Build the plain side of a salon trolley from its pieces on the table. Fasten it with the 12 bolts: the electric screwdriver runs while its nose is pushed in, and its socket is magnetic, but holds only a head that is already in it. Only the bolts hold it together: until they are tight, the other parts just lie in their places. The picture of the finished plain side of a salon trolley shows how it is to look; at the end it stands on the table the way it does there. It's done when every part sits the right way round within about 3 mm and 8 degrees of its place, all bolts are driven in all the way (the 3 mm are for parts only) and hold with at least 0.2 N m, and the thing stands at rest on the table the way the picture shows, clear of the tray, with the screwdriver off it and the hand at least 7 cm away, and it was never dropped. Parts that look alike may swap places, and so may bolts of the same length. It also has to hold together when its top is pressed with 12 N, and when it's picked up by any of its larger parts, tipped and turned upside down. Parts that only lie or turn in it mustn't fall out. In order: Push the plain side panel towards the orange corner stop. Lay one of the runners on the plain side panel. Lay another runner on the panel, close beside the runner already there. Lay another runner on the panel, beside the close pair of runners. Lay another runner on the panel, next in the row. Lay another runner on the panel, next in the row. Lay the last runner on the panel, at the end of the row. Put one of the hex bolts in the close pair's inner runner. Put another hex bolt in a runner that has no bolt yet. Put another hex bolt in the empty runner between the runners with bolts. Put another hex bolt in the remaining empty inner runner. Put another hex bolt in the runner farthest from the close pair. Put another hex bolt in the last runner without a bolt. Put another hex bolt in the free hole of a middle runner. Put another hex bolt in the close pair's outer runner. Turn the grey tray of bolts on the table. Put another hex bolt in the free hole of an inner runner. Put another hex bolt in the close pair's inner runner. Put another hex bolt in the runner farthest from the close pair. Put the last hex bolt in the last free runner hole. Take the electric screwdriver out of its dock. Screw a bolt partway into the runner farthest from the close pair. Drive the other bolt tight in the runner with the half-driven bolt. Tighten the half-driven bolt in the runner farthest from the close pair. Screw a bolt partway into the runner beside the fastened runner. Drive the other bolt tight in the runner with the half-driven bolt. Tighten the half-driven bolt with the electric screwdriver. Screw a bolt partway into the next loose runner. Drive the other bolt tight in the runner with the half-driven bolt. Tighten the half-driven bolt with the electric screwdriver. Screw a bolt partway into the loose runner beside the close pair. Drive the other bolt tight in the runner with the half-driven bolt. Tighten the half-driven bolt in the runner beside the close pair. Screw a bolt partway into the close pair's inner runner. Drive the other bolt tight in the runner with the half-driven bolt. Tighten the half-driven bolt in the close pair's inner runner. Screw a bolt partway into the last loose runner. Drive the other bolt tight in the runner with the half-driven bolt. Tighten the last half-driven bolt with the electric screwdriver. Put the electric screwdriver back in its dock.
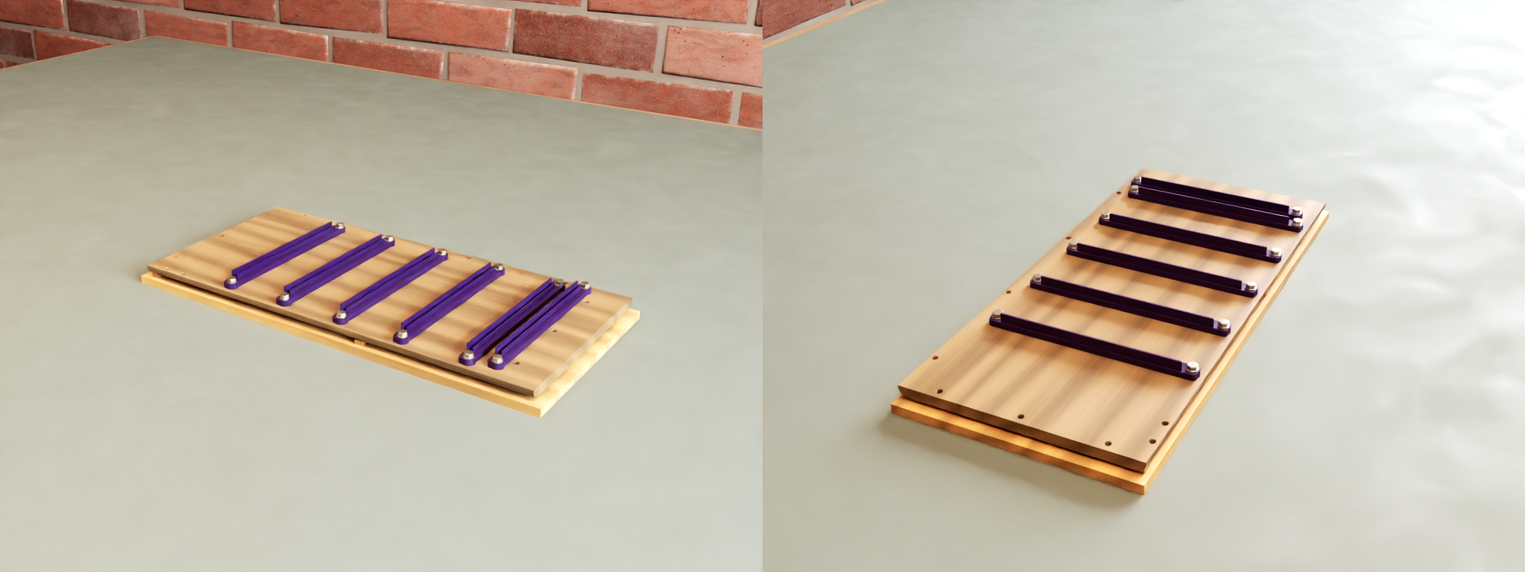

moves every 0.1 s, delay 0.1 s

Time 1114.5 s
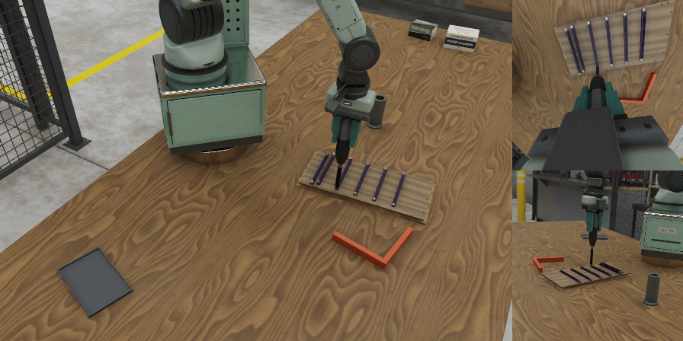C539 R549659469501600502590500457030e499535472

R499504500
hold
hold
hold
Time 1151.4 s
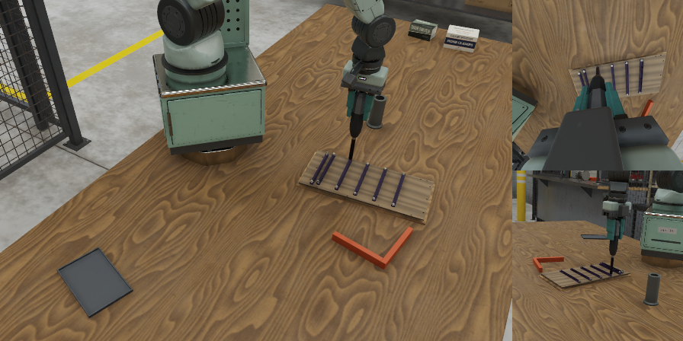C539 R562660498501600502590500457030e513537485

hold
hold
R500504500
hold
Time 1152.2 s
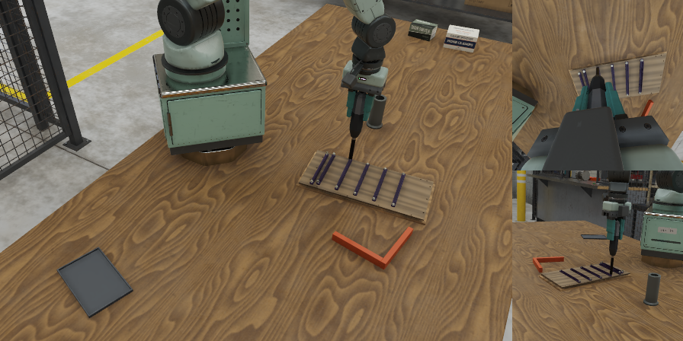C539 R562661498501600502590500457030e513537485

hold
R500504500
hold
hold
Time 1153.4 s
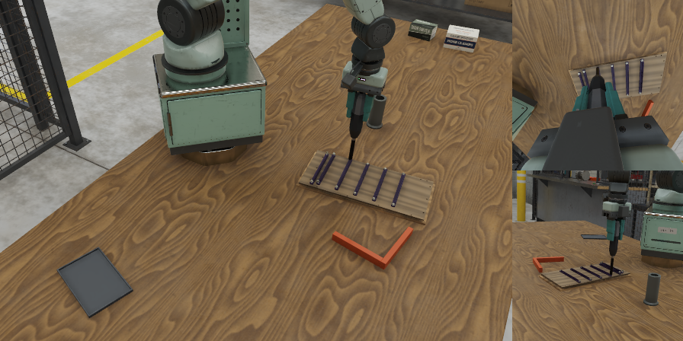C539 R562661498501600502590500457030e513537485

hold
hold
R500504500
hold
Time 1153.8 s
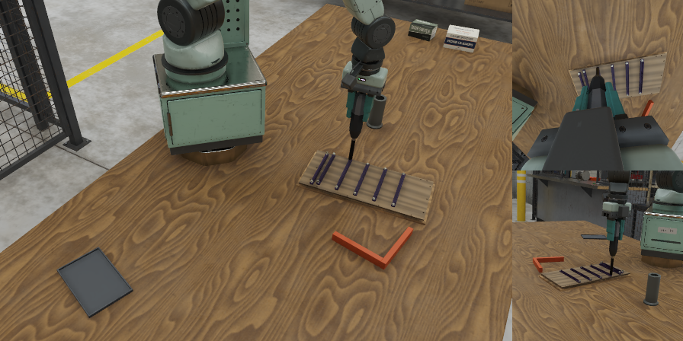C539 R562661498501600502590500457030e513537485

hold
hold
hold
hold
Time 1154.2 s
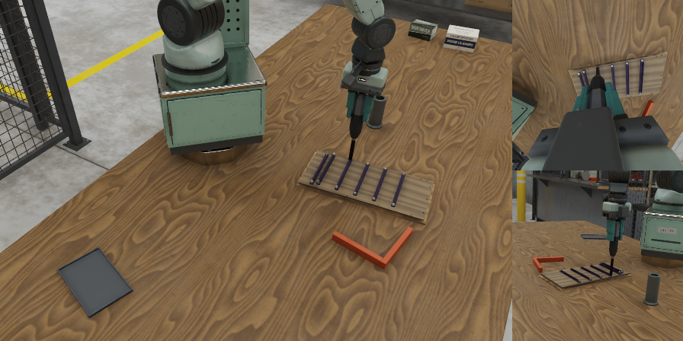C539 R562661498501600502590500457030e514537485

hold
R500504500
hold
hold
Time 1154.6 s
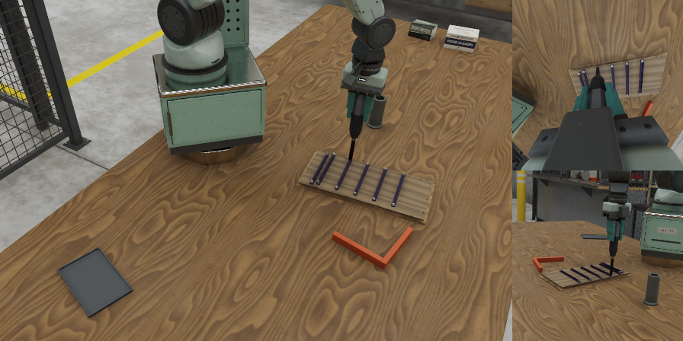C539 R562661498501600502591500458030e514537485

hold
hold
hold
hold
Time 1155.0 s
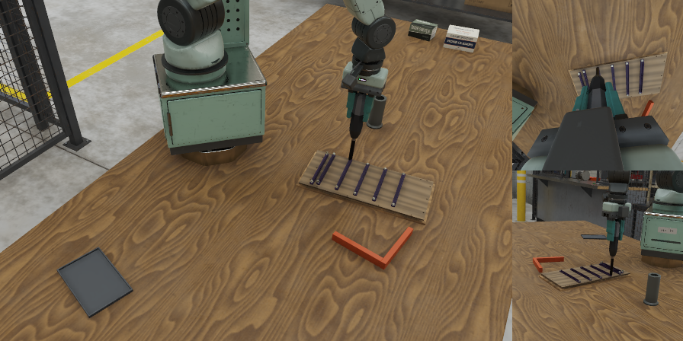C539 R562661498501600502590500457030e514537485

hold
hold
R503504499500500502500
R510503499501500508500
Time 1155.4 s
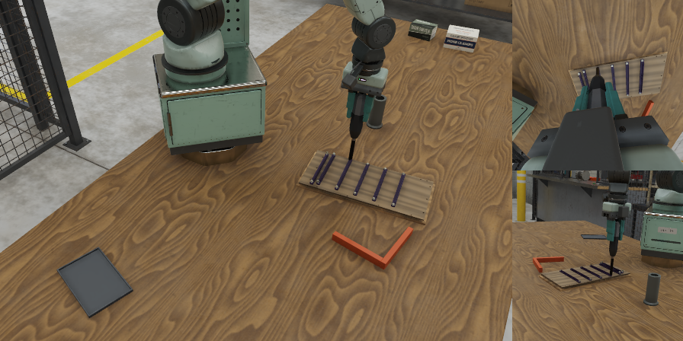C539 R562661498499600502590501457030e514538485

R517503499501500513500
R521505500500500516500
R522506500501500517500
R522507499501500518500
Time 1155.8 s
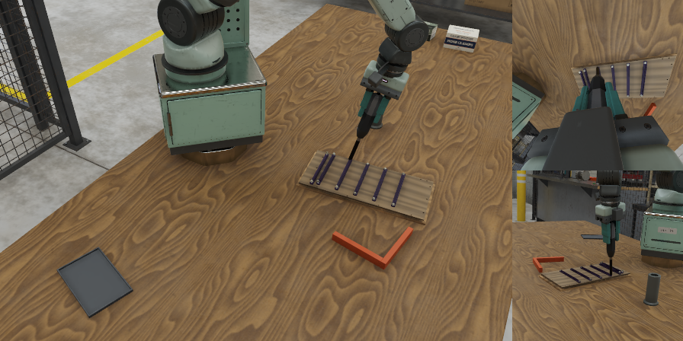C539 R571662497474597503587525457030e526551483

R519508499501500515500
R512506500501500509500
R506504500501500503500
R503502500500500500500
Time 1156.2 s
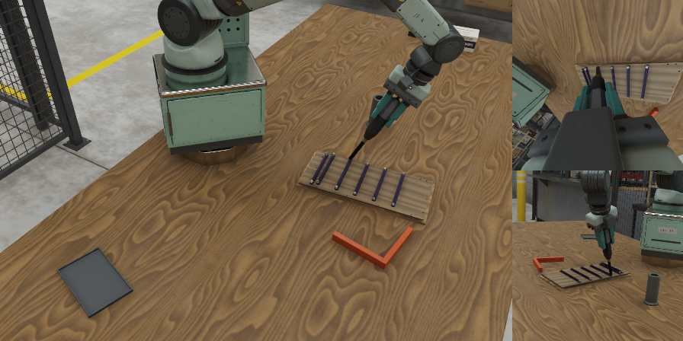C539 R576663497458591504582539458030e535562484

R501499501500500499500
R501496501
R499493500500500497500
R494489500500500495500
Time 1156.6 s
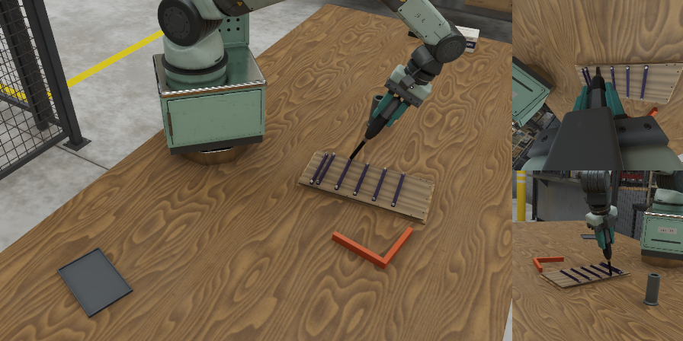C539 R576662497460591504582538458030e534561484

R490488499500500492500
R487490495500500491500
R482491487500500491500
R475492477499500491500
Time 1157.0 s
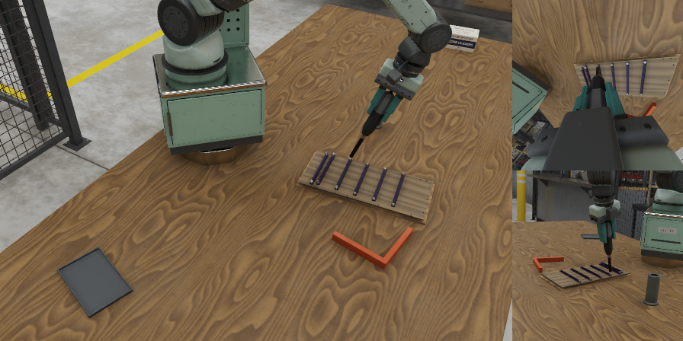C539 R572659496470595504586528458030e528553483

R469492469499500490500
R467493466500500491500
R467494465500500491500
R468495467499500490500
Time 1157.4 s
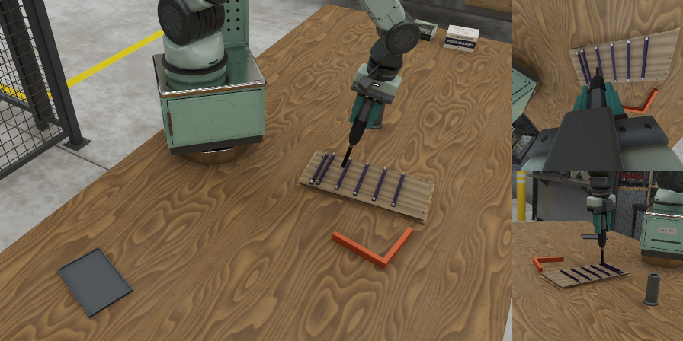C539 R557656481487599503590513457030e508539476

R470496472499500490500
R476498481500500491500
R485498490500500494500
R494498496
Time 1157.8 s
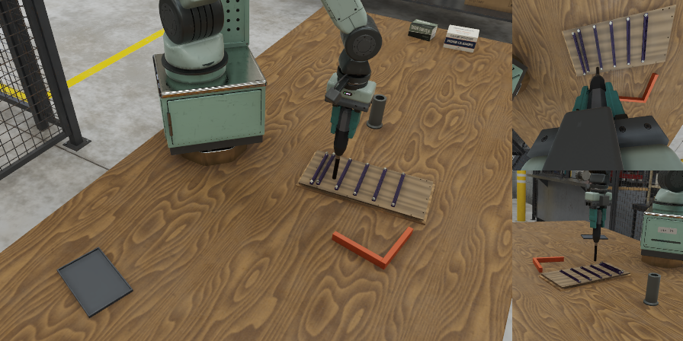C539 R547655472499600502590502457030e498533474

hold
R500499500500500500500
hold
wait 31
R501500499
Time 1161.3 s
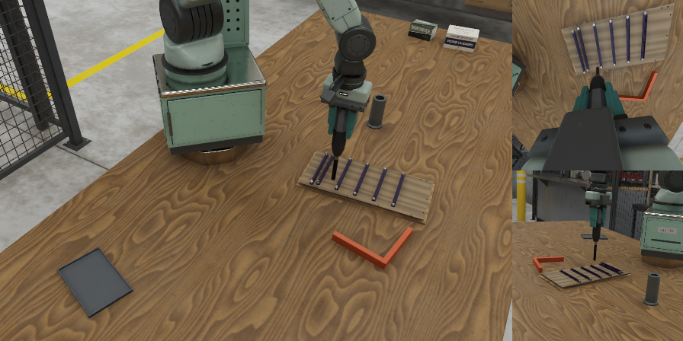C539 R546655472501600502590500457030e495532475

R504502496
R506504494
R505504495
R503504497
